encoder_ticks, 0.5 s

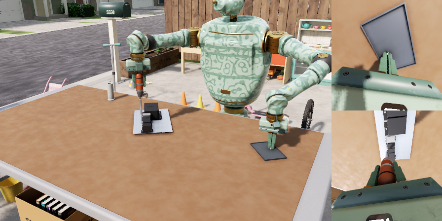R joints 98 33 -75 67 128 -126 32, 618 -256 232, 1 1 -100, -71 70 0, 35. L joints 88 57 -103 90 105 -80 -116, 507 363 16, 0 0 -100, 12 -99 0, 2. Torso joints 268. Base. Camera 1736 634 662, -77 -51 -37, -54 84 -3
3168,2426,1196,2814,3500,613,2415,35,3053,2699,880,3070,3246,1142,731,2,268,0,0,2048

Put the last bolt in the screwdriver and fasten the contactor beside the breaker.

3177,2408,1188,2837,3515,608,2433,0,3053,2729,905,3200,3119,1216,803,0,268,0,0,2048
